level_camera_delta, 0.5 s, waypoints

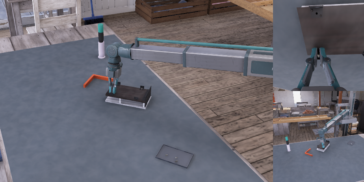R -107 1032 1629, -5 99 -15, 96 1 -28, 6. Base. Camera 1097, 1 54 84, 100 -2 0

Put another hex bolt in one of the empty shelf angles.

R500500502500500500499 B500500500
